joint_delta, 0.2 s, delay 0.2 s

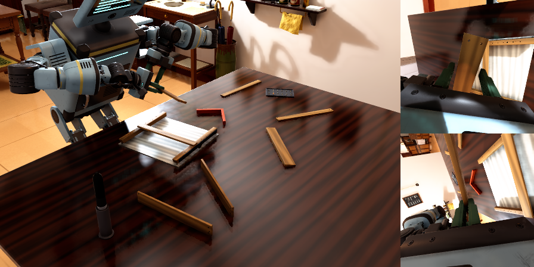R joints -42 135 75 116 123 -25 -116, 488 -12 258, 15 85 -50, -8 -50 -86, 7. L joints 121 34 -70 119 -72 78 -103, 393 23 260, -9 -50 -86, 15 85 -51, 54. Torso joints 357. Base. Camera 1613 -1016 920, -58 64 -50, 74 67 0

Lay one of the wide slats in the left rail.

R500500500500500500500498 L500500500500500500500490
